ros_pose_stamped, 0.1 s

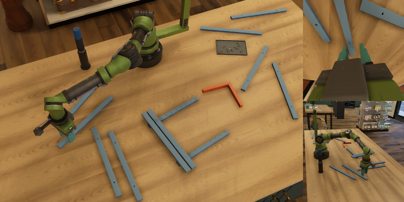R 319 -455 45, 0 0 -100, 88 48 0, 38. Camera 1026 -385 1171, -53 22 -82, 38 92 -1
pose: {position: {x: 0.3189, y: -0.4555, z: 0.0452}, orientation: {x: -0.510, y: -0.860, z: 0.000, w: 0.000}}
gripper: {position: 0.0378}

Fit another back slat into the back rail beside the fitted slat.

pose: {position: {x: 0.3066, y: -0.4407, z: 0.0402}, orientation: {x: -0.509, y: -0.861, z: 0.000, w: 0.000}}
